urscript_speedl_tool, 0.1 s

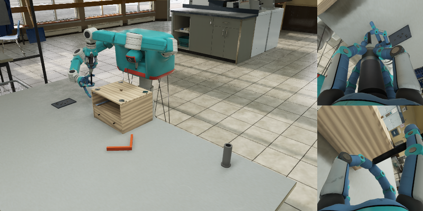R -453 669 1721, 75 12 -65, -62 -22 -76, 0, tips 0 -5 110, 76 0 122, 0 6 111, -76 0 122. L -439 525 1708, -13 99 9, -51 1 -86, 22, tips 0 16 122, 17 0 122, 0 -20 122, -19 0 122. Base. Camera 1588, 0 43 90, 100 0 0

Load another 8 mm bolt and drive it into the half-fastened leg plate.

speedl(in_tool([0.000, 0.000, 0.000, 0.00, 0.00, 0.00]), a=5) # right
rq_move(255) # right
set_thumb([0.000, 0.000, 0.000]) # right
set_index([0.000, 0.000, 0.000]) # right
set_middle([0.000, 0.000, 0.000]) # right
set_ring([0.000, 0.000, 0.000]) # right
speedl(in_tool([0.000, 0.000, 0.000, 0.00, 0.00, 0.00]), a=5) # left
rq_move(240) # left
set_thumb([0.000, 0.000, 0.000]) # left
set_index([0.000, 0.000, 0.000]) # left
set_middle([0.000, 0.000, 0.000]) # left
set_ring([0.000, 0.000, 0.000]) # left
set_base([0.000, 0.000, 0.00])
